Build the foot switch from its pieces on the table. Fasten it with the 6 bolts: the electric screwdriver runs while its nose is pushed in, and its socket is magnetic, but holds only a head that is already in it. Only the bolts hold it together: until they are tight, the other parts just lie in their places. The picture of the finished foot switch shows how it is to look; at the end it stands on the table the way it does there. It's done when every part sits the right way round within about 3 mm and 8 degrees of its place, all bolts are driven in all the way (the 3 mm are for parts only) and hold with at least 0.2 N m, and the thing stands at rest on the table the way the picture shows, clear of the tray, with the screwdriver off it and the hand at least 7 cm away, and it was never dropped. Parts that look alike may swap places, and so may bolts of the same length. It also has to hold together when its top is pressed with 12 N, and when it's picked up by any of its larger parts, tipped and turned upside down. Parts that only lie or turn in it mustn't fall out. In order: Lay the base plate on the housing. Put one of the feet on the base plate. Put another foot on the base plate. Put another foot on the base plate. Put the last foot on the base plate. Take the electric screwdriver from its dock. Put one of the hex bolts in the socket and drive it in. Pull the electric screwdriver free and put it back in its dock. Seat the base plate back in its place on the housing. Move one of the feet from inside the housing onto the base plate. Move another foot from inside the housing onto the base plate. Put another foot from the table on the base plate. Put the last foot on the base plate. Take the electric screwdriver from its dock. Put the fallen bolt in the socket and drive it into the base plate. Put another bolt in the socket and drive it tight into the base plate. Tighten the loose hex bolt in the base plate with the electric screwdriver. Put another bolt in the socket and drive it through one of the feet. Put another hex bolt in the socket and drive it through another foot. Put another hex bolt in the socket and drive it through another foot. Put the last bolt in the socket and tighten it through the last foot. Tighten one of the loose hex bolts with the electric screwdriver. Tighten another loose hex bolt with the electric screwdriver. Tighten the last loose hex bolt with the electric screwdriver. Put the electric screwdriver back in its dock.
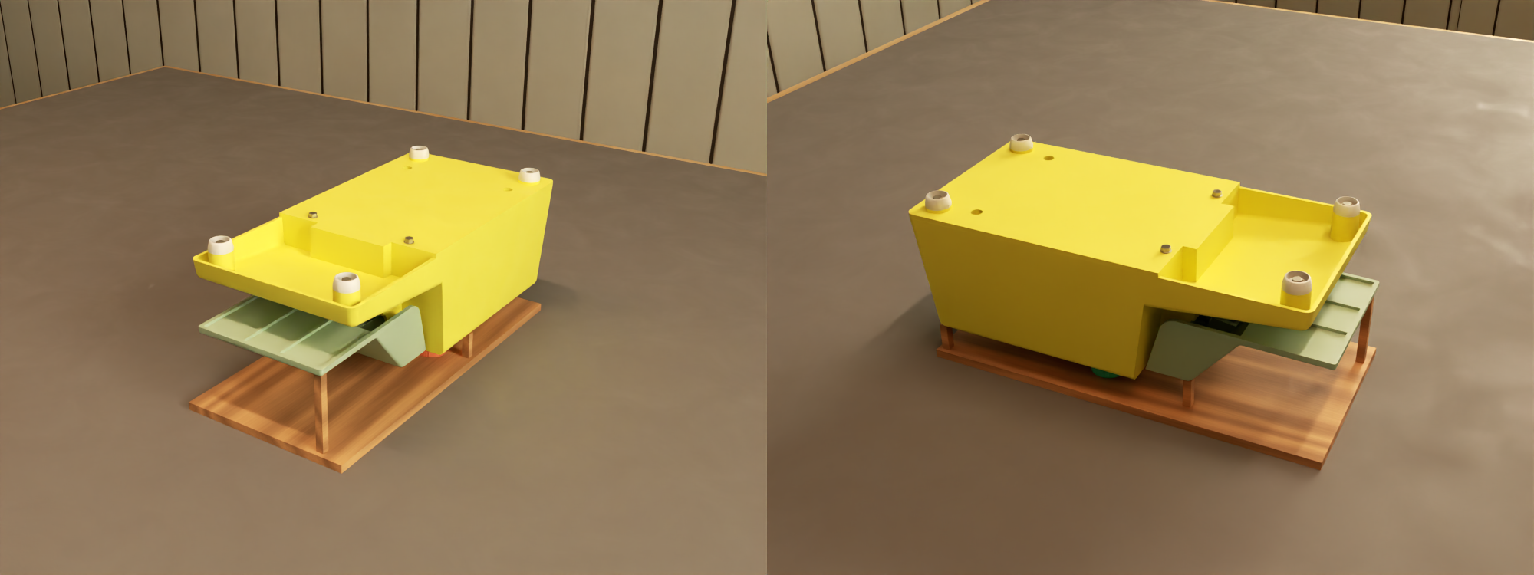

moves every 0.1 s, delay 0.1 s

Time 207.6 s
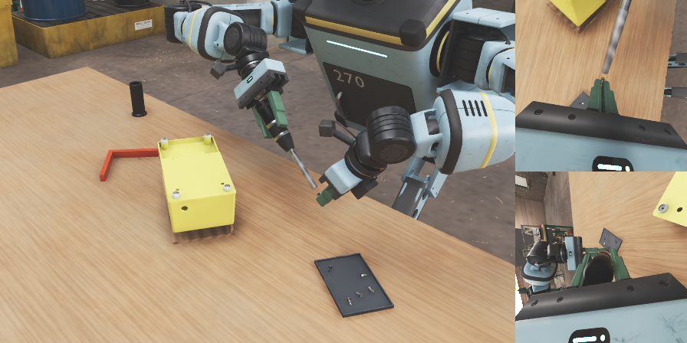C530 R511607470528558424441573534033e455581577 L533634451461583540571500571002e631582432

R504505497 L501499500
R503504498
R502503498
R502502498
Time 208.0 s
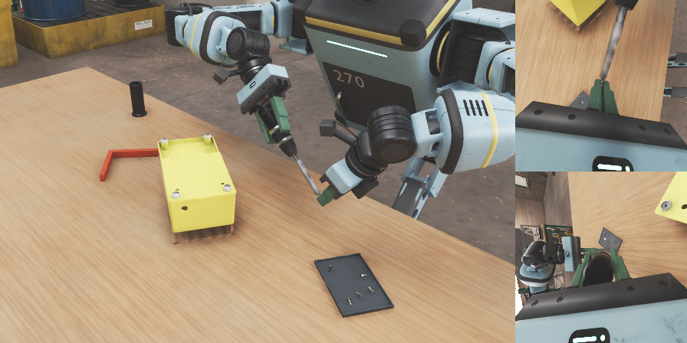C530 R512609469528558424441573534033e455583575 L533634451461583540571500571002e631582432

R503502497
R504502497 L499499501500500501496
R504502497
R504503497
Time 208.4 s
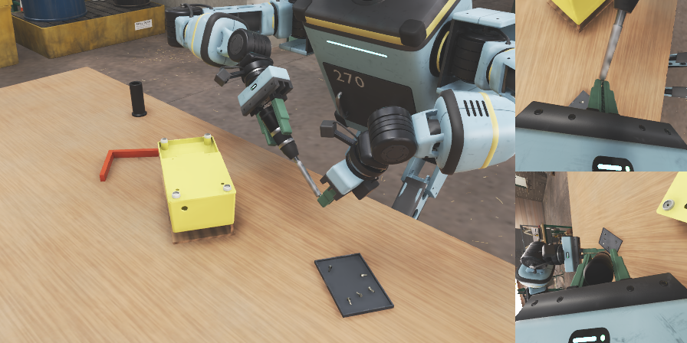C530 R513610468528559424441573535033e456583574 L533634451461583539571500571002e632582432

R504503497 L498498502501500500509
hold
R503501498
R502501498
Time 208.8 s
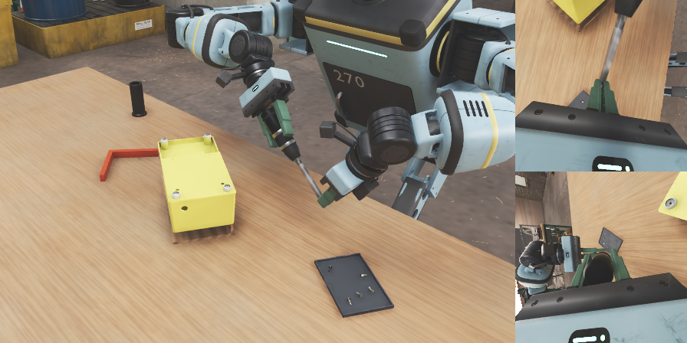C530 R514610467528559424441573535033e456583573 L533634451462584539571499571003e631582432

hold
hold
L498498502501501501509
L498498503
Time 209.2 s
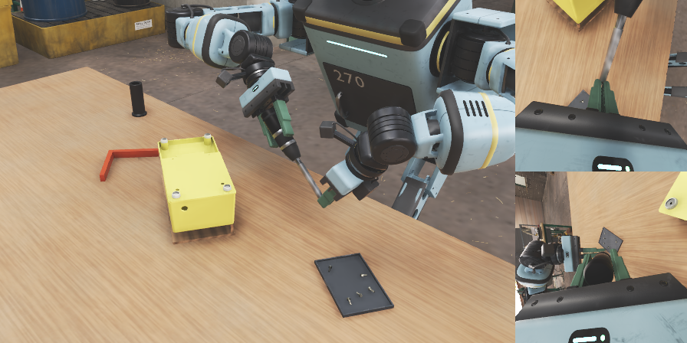C530 R514610467528559424441573535033e456583573 L533634451462584539571499571003e631582432

L498498503
L498498502500500501500
L498497502
hold
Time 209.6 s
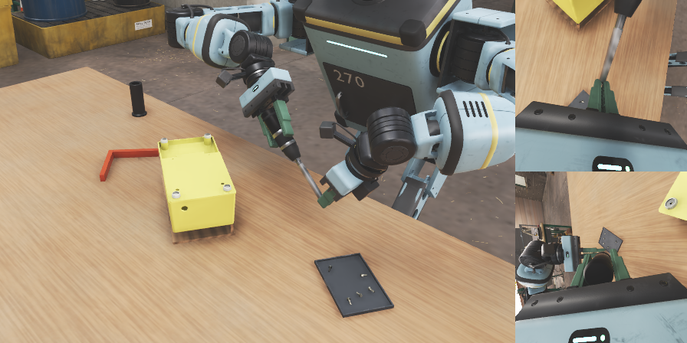C530 R514610467528559424441573535033e456583573 L533635450462584539571499571003e631582432

hold
hold
hold
hold
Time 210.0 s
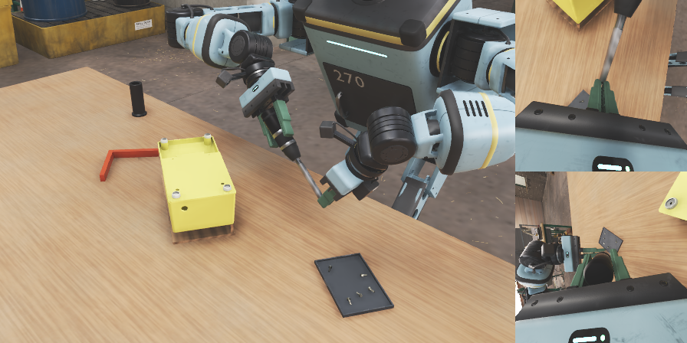C530 R514610467528559424441573535033e456583573 L533634451462584539571499571003e631582432

hold
hold
hold
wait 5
R500499500
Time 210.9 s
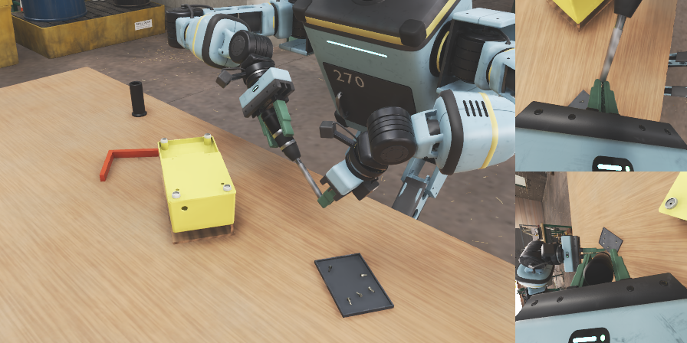C530 R514610467528559424441573535033e456583573 L533634451462584539571499571003e631582432

R499497501 L498499503501500501514
R499498501 L498499503501500501512
L499499501500500501500
hold
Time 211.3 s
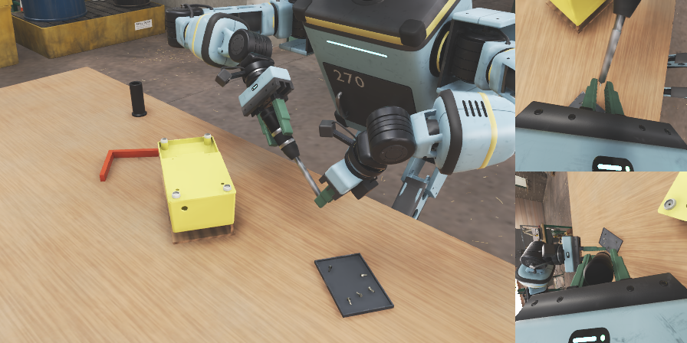C530 R513610467528558424441573535033e456583574 L533634451461583540571499571015e631582432

hold
hold
hold
hold
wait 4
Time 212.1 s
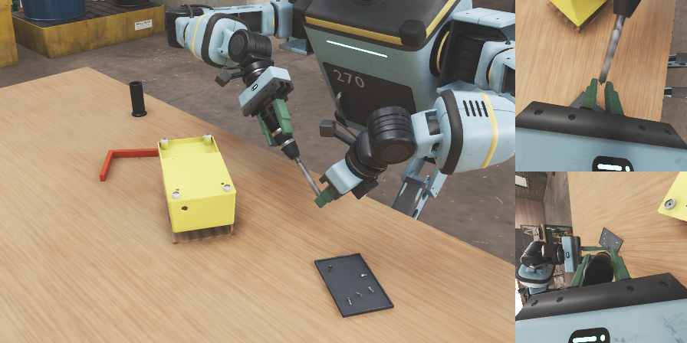C530 R513610467528558424441573534033e456583574 L533634451461583540571500571015e631582432

hold
hold
hold
hold
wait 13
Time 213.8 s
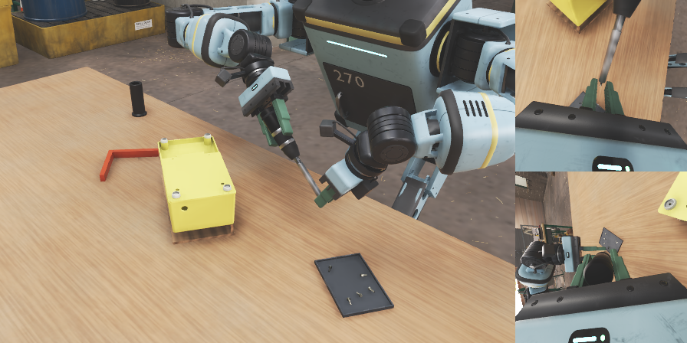C530 R513610467528558424441573534033e456583574 L533634451461583540571500571015e631582432

hold
hold
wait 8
R499497502 L500501499
R496495503500500501500 L500502498
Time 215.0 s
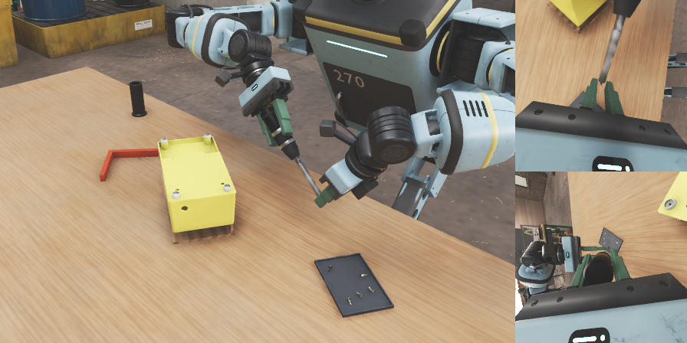C530 R513610467528558424441573534033e456583574 L533634451461583540571500571015e631582432

R488491505502500503500 L494500497
R480488506505500506500 L486497497
R470483509508500510500 L474492499e475494498
R462480512510499514500e500470508 L464488503500500500503
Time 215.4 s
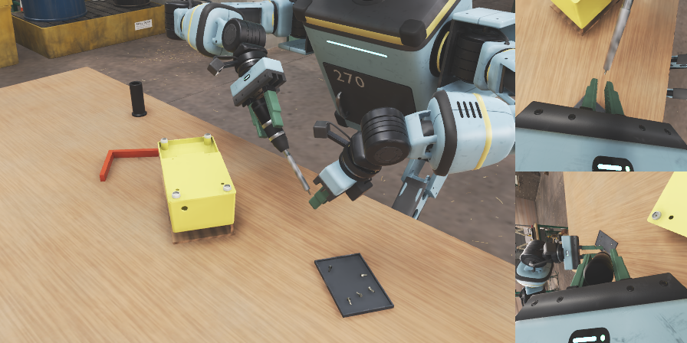C530 R507606470524564427436567538033e455579576 L529634450461583540571499571015e628582432

R458477516512499516500 L457484506
R456475520514499517500 L452482508500500500497
R458481526516498517500 L450486511500500500500
R461482530516497517500 L448486512500500501497
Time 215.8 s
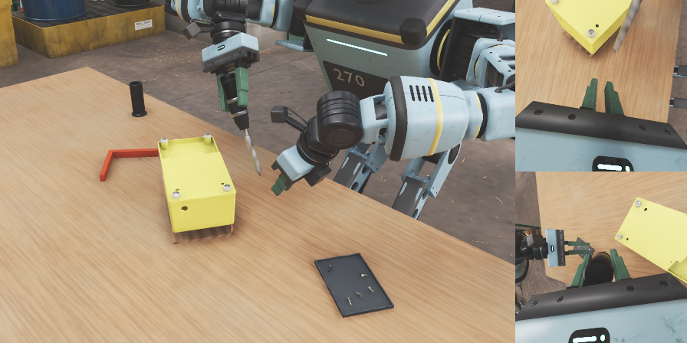C530 R488596478507581442422541548033e456566580 L509627453461583540571499570015e611578433

R467488535516497517500 L449491513
R474494537515498515500 L450497513500500500497
R482501533513498512500e502487512 L453505512
R489507527510498509500 L456513511
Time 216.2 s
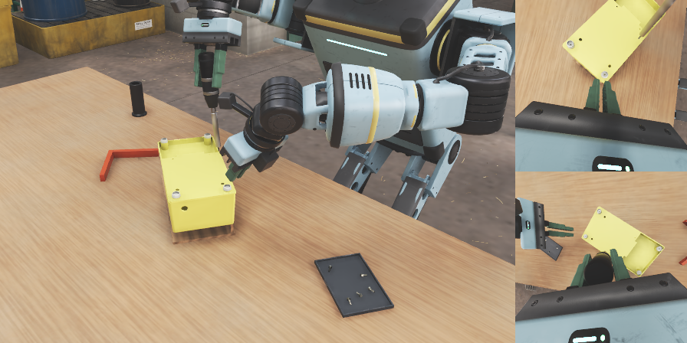C530 R476592493489592462414511550033e457558584 L487624458462583541571499570007e588577439

R495508518507499506500 L466518508499499501500
R498506509 L476518505
R500504504501500501500 L487516502
L494510500
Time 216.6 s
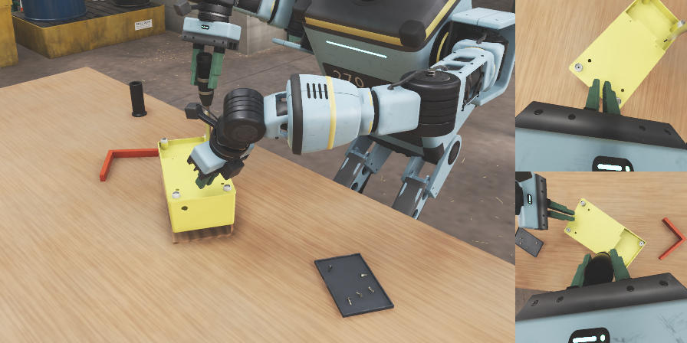C530 R474595499483594469413500549033e457556587 L474631462461583540571499570007e573582447

L498505500
hold
hold
hold
hold
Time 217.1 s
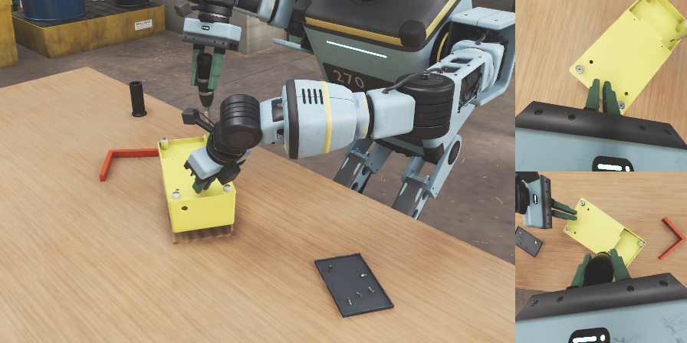C530 R474595499483594469413500549033e457556588 L473633462461583540571500570007e572584448

hold
hold
hold
hold
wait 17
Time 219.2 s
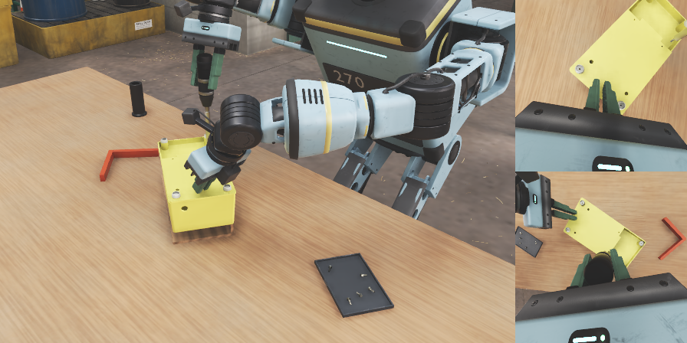C530 R474595499483594469413500549033e457556588 L473633462461583540571500571007e572584448

hold
hold
hold
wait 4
R501501500
